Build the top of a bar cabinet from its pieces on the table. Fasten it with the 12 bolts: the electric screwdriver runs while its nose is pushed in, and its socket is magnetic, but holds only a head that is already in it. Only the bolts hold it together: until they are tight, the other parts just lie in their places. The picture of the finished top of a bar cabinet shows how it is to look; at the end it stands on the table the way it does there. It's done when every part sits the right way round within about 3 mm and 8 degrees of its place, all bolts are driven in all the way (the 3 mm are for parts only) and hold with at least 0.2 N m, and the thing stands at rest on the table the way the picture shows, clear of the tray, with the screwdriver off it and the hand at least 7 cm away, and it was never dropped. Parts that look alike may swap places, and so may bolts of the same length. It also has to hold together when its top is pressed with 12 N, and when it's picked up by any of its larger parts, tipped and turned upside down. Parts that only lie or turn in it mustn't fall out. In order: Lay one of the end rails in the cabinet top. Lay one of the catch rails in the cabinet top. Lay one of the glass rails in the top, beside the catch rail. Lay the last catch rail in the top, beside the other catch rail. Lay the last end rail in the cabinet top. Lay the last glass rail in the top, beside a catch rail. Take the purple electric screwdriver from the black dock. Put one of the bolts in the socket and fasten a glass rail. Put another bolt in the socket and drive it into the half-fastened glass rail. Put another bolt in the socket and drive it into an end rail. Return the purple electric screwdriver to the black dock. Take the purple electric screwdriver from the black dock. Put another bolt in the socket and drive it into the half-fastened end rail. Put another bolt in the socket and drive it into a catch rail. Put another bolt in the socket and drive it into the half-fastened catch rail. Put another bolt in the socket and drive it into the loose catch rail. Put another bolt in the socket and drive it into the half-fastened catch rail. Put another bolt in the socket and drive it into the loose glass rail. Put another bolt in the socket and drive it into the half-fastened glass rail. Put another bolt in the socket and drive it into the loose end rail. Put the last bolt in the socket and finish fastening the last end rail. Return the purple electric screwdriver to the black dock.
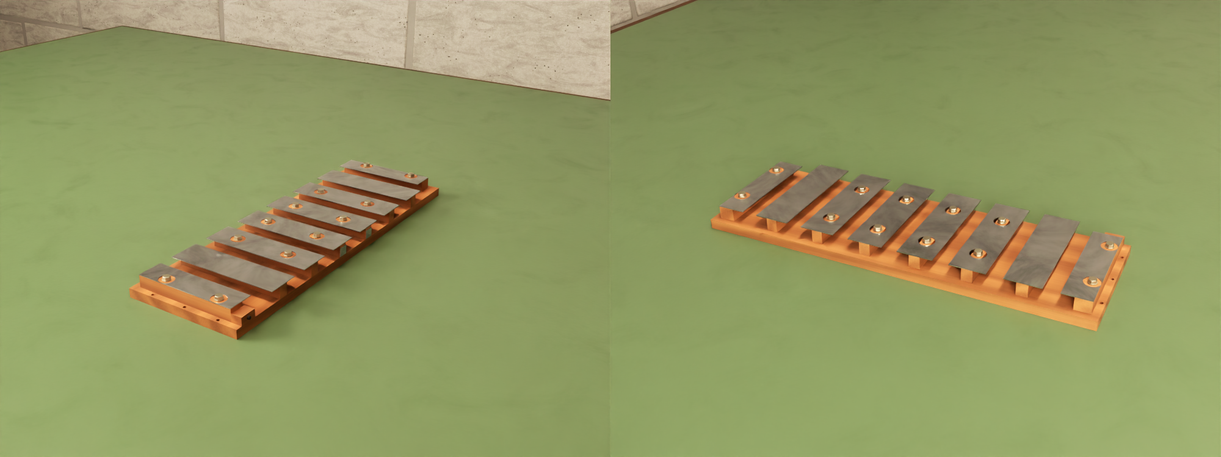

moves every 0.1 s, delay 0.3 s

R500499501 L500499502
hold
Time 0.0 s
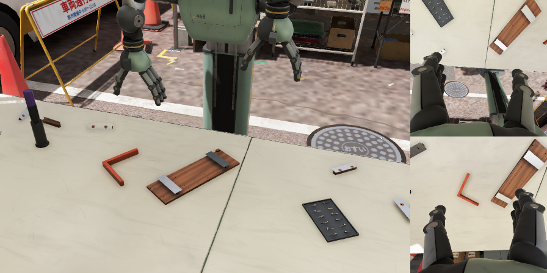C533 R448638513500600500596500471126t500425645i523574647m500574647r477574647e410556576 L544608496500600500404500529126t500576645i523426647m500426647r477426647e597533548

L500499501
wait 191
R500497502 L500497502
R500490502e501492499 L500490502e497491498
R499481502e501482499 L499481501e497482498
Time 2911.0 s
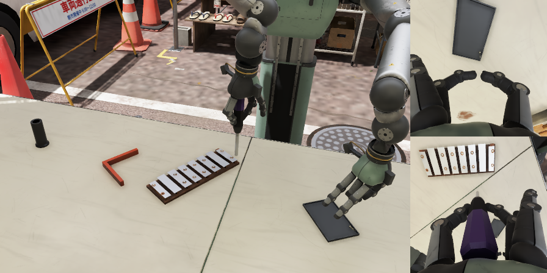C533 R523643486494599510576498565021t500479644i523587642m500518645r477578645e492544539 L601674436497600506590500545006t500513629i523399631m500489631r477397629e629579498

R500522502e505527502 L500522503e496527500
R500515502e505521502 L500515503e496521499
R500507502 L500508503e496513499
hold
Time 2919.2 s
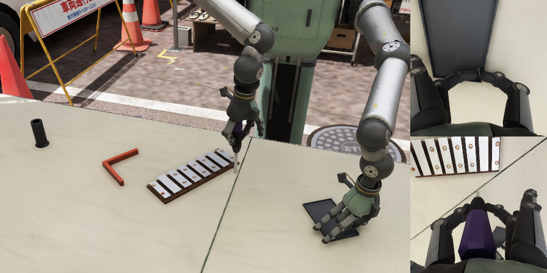C533 R523659486494599510576498565021t500479644i523587642m500517645r477578645e491562539 L602700437498600506594500534006t500513629i523399631m500489631r477397629e628601499

hold
hold
hold
hold
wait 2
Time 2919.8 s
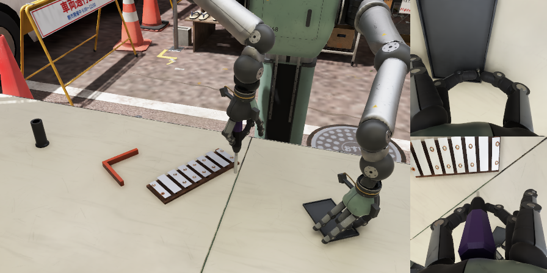C533 R523659486494599510576498565021t500479644i523587642m500517645r477578645e491562539 L602700437498600506594500533006t500513629i523399631m500489631r477397629e628601499

L500499502
L500500502
hold
L500501503
hold
L500498503
hold
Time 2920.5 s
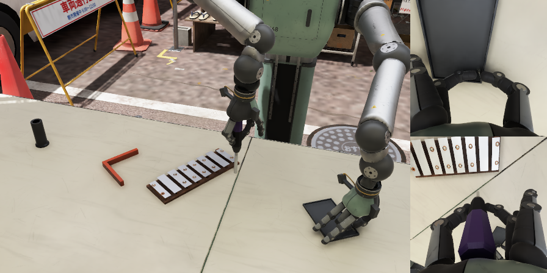C533 R523659486494599510576498565021t500479644i523587642m500517645r477578645e491562539 L602701437498600506594500533006t500513629i523399631m500489631r477397629e627602499

hold
hold
hold
hold
hold
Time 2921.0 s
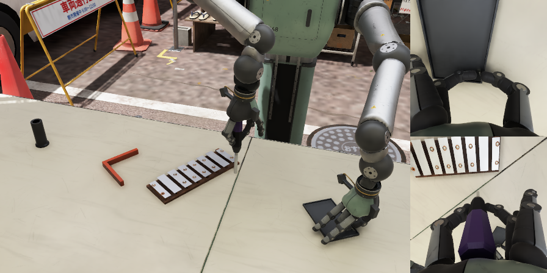C533 R523659486494599510576498565021t500479644i523587642m500517645r477578645e491562539 L602701437498600506594500533006t500513629i523399631m500489631r477397629e627602499

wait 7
Li500498498
L500499503t500498499i500499499m500503498r500502502
L500500503499499500500t500497498i500503502m500506497r500505505
L499500503t500497498i500506505m500506497r500506505
L499498503t500500501i500496496m500498501r500498498
L497498503i500492493m500497502
L497498502i500492493
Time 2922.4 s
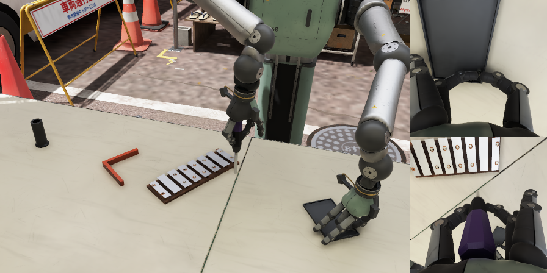C533 R523659486494599510576498565021t500479644i523587642m500517645r477578645e491562539 L601701437498600506594500534001t500511628i523404635m500493629r477401633e628602499

L497499502i500496496
L498499501i500498498
L497499502i500497498
L495499502i500497498
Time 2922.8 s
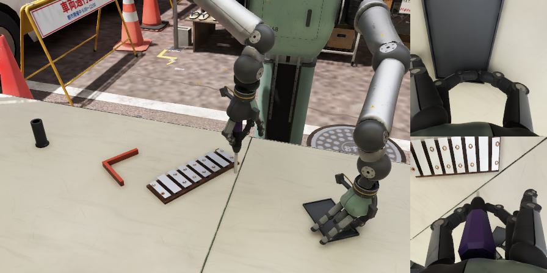C533 R523659486494599510576498565021t500479644i523587642m500517645r477578645e491562539 L600701437498600506594500534004t500511629i523399631m500490630r477397629e626602499

L495500502
L496500503t500501501
L496501504
L496501504
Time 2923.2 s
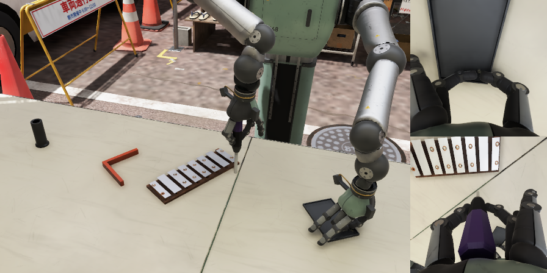C533 R523659486494599510576498565021t500479644i523587642m500517645r477578645e491562539 L598701436498600506594500534004t500511628i523398629m500490630r477397629e622603499

L496501503i500498498
L495501503
L497501503t500502502
Lt500503502m500499500
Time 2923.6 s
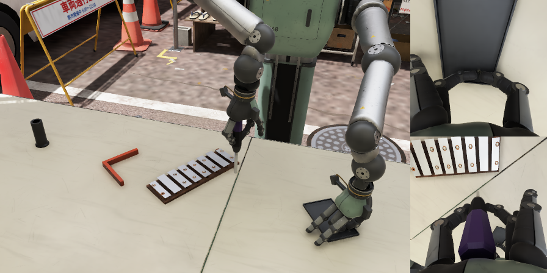C533 R523659486494599510576498565021t500479644i523587642m500517645r477578645e491562539 L596701436498600506594500534004t500511628i523399631m500490630r477397629e619604500

Lt500503503
L501499504t500503503
L501497504t500504503
L502493504
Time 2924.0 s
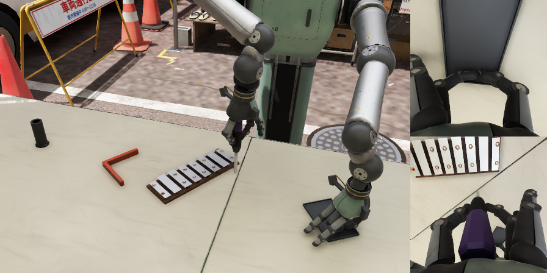C533 R523659486494599510576498565021t500479644i523587642m500517645r477578645e491562539 L595701436498600506594500534004t500511628i523399631m500489630r477397629e617604500

L503487503t500503502
L503482501t500500499
L502479501t500498499
L501480502
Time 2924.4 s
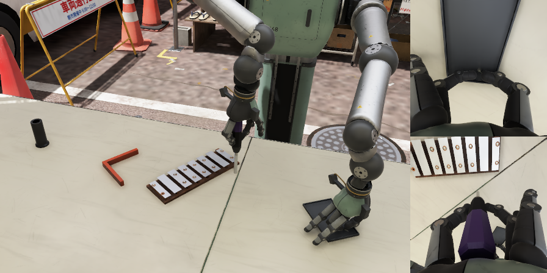C533 R523659485494599510576498565021t500479644i523587642m500517645r477578645e491562539 L596698436498600506594500533008t500514630i523399631m500489630r477397629e619602500

L501486502
L501492503
L501495503
hold
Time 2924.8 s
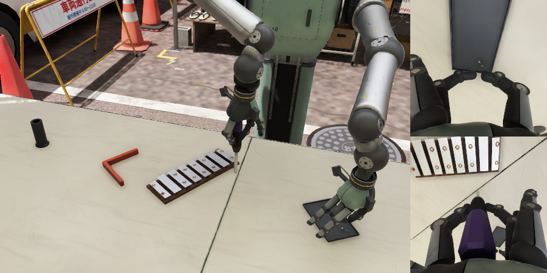C533 R523659486494599510576498565021t500479644i523587642m500517645r477578645e491562539 L596691435498600506594500534006t500513629i523399631m500489630r477397629e620598499

L501499504
hold
hold
hold
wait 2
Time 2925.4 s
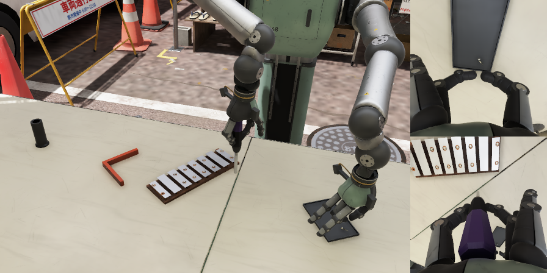C533 R523659486494599510576498565021t500479644i523587642m500517645r477578645e491562539 L596690434498600506594500534006t500513629i523399631m500489630r477397629e620597499

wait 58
L501499504500495500500
L501501504500488501500e505500499
L502504505499478501500
L503506505499469501500
L504510505499466501500
L503512505499468501500
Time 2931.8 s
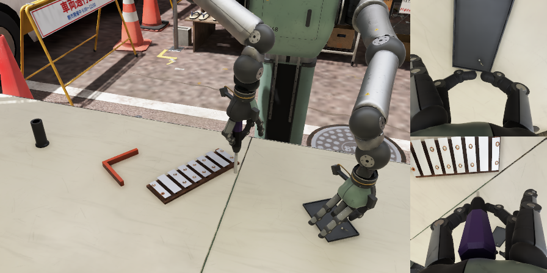C533 R523659486494599510576498565021t500479644i523587642m500517645r477578645e491562539 L596691435497600505589500545006t500513629i523399631m500489630r477397629e625597498

L501513505499476501500
L500512503500487501500
L499509503500494501500
L499505502
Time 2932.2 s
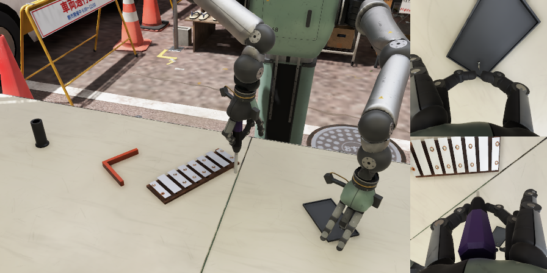C533 R523659486494599510576498565021t500479644i523587642m500517645r477578645e491562539 L597696436494600502558502582006t500513629i523399631m500489631r477397629e632601498

L500503502
L500503502
L501502501
L500501502t500499499i500498498m500501500
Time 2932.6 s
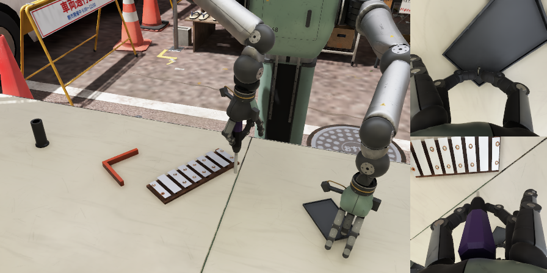C533 R523659486494599510576498565021t500479644i523587642m500517645r477578645e491562539 L597700436493600501550503586006t500513629i523399631m500489630r477397629e632603499

L500500503t500495499m500504500
Lt500495500m500505500
Li500498498m500505500
Lt500496500m500504500
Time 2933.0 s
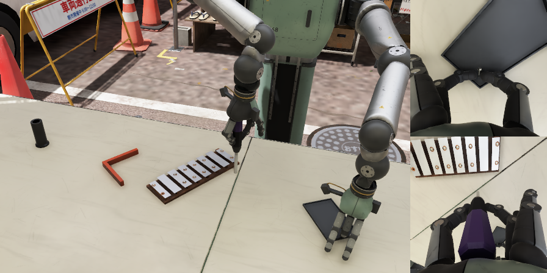C533 R523659486494599510576498565021t500479644i523587642m500517645r477578645e491562539 L597702436493600501551503586005t500512629i523399631m500489630r477397629e631604499

Lt500499499i500498499m500503498r500501501
L501500503t500498498i500501500m500505497r500505505
Li500503503r500506505
Lt500496498i500506505m500506497r500506505
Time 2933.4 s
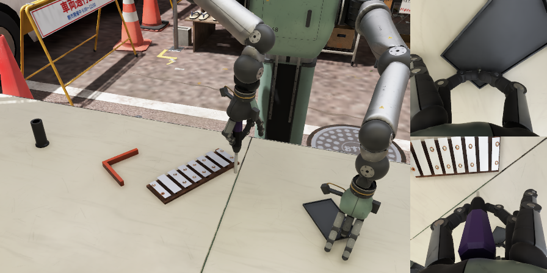C533 R523659486494599510576498565021t500479644i523587642m500517645r477578645e491562539 L597701436493600501551503586000t500508629i523400631m500494631r477397629e631604499

L500497502i500506505m500507496r500506505
L500495502i500506505m500508496r500506505
L500490502t500496497i500507505r500507505
L500486502i500506504r500505503
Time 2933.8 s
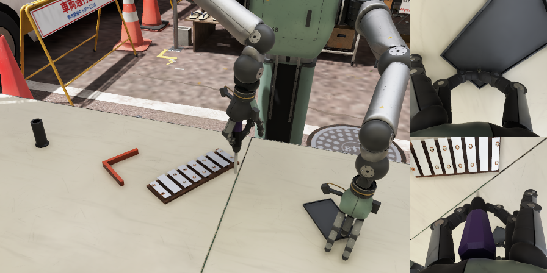C533 R523659486494599510576498565021t500479644i523587642m500517645r477578645e491562539 L597702436493600501551503586000t500508629i523403634m500494630r477403634e631604499

L500485502i500504502r500503502
L500486503i500504502r500504502
L500490504i500505503r500505503
Li500506503
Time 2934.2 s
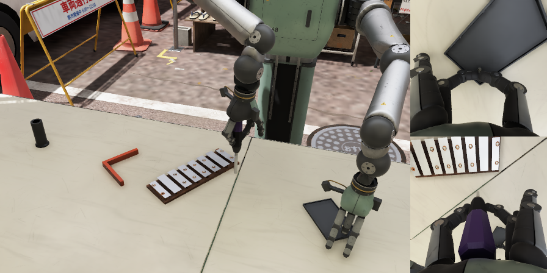C533 R523659486494599510576498565021t500479644i523587642m500517645r477578645e491562539 L597698435493600501551503586000t500508629i523410639m500494631r477410639e632603499

Lr500504502
Lt500497498i500502501m500504497r500502501
L500499502i500499499r500499499
Li500496498
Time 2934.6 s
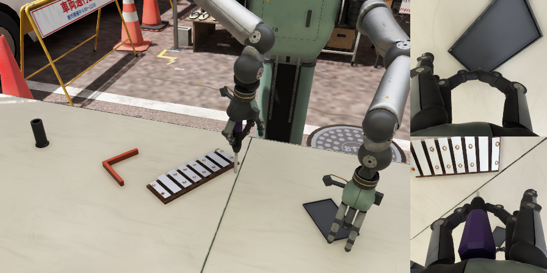C533 R523659486494599510576498565021t500479644i523587642m500517645r477578645e491562539 L597695436493600501551503586000t500508629i523418643m500495631r477416642e634600498

Lr500497498
Li500496498
Lr500498499
Lr500498499
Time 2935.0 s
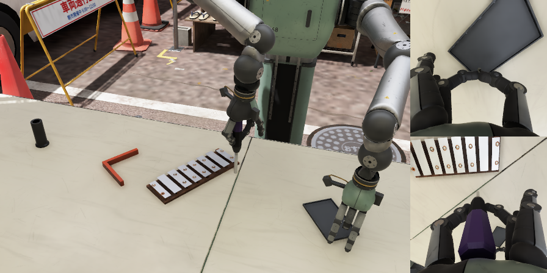C533 R523659486494599510576498565021t500479644i523587642m500517645r477578645e491562539 L597695436493600501551503586000t500508629i523415642m500495630r477415642e634601498

Li500499499
Li500499499
hold
hold
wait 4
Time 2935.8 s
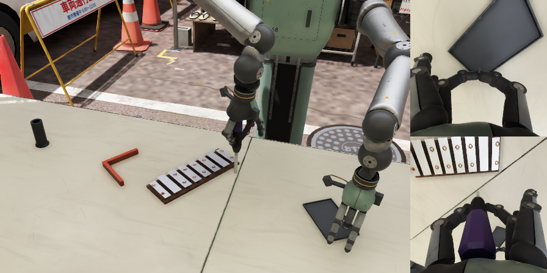C533 R523659486494599510576498565021t500479644i523587642m500517645r477578645e491562539 L597695436493600501551503586000t500508628i523413640m500495630r477412640e634601498

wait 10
Lt500498499
hold
Lr500501500
Li500501501
hold
hold
Li500501501r500501501
hold
hold
hold
Li500499499
R500494502 L500495502e493495500
R500487502e502490498 L500487502i500500499e493488500
R500479501t500522491e503482498 L500479503i500502501e493482500
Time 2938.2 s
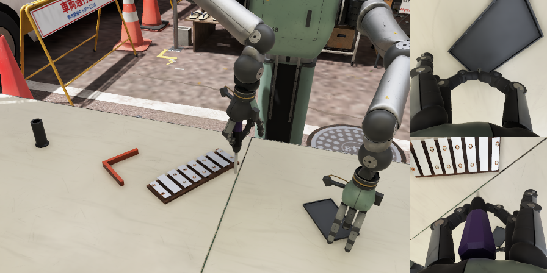C533 R523659486494599510576498565021t500479644i523587642m500517645r477578645e491562539 L597695436493600501551503586000t500508628i523414641m500495630r477414641e634601498

R500475502e503477498 L501475504e493478501
R500471502e503474498 L501472503e492474501
R500469501e502473498 L501470502e492472501
R499470501t500523490e502473497 L500471502e492474501
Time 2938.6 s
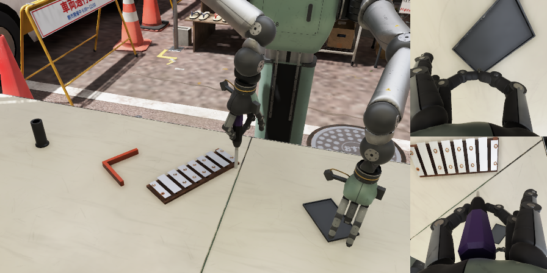C533 R523651486494599510576498565021t500478644i523587642m500517645r477578645e491554539 L597687436493600501551503586000t500508628i523415641m500495630r477415641e634592498

R499475502e501476496 L500475503e492478501
R500482502e501483495 L500482503e492485501
R500489501 L500489503
hold
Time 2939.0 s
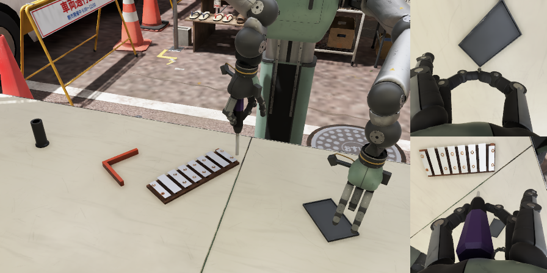C533 R523639486494599510576498565021t500478644i523587642m500517645r477578645e492543540 L597675436493600501551502586000t500508628i523415642m500495630r477415641e634580498

hold
hold
hold
hold
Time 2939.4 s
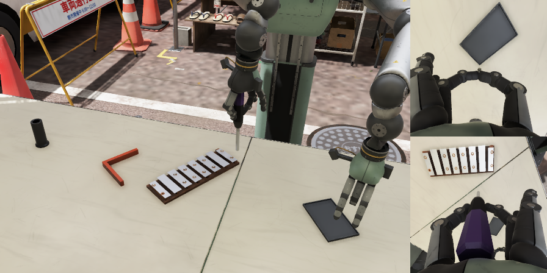C533 R523637485494599510576498565021t500478644i523587642m500517645r477578645e492541540 L597673436493600501551503586000t500508628i523415642m500495630r477415641e634578498

hold
hold
hold
Rm500466481
hold
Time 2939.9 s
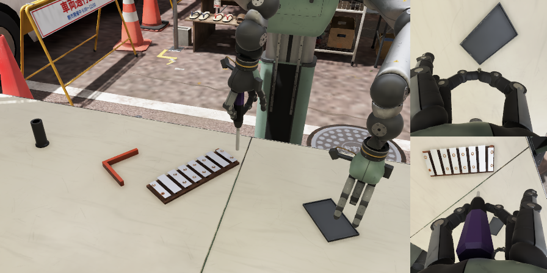C533 R523637485494599510576498565021t500478644i523587642m500517645r477578645e492540540 L597672436493600501551503586000t500508628i523415642m500495630r477415641e635578498

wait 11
Lm500505497
R502499501500501500500 L499495503500499501500
R504500499500503500500e509500496 L498492505500499502500
R508501498499506500500e513499496 L493492509500497507500
R511502497499509501500 L487495514501495513500
R514503497500511501500 L481500519502493520500
R516503494499512501500 L473505522502491526500
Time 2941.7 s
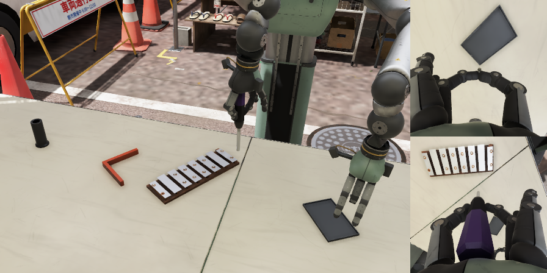C533 R524637485494599510578498563021t500478644i523587642m500517645r477578645e494540539 L596670436490600501549504587000t500508628i523415642m500495630r477415641e640577498

R515505494499512501500 L469510526504490529500
R515505495499511501500 L467511529505490530500
R515503494499509500500e521505493 L467512529506491531500e530539522
R515502493500507500500e525501494 L466512530507492531500
